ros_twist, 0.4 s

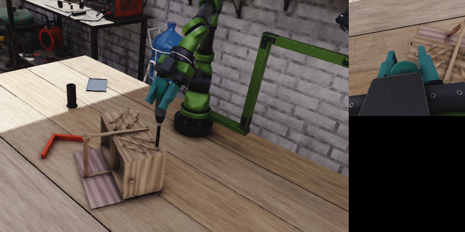R 432 144 321, 62 1 -79, 1 -100 0, 37. Camera 1016 626 708, -71 -51 -49, -63 77 12

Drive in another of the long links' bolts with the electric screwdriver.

twist: {linear: {x: 0.000, y: -0.001, z: -0.006}, angular: {x: 0.00, y: 0.00, z: 0.00}}
gripper: {position: 0.027}
